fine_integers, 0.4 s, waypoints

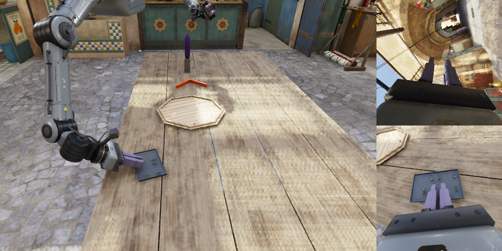R 269 -648 35, 69 46 -56, 55 -83 1, 10. L 426 166 411, 20 -96 21, 61 -5 -79, 27. Base. Camera 537 -1257 595, -13 83 -54, 99 16 1
26861,-64813,3493,-24503,-7437,-13059,1017,42599,16586,41097,3535,16180,-18705,2653,0,0,0

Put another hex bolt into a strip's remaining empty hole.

31413,-61974,2660,-24723,-7130,-13064,1017,42593,16585,41096,3542,16181,-18702,2653,0,0,0
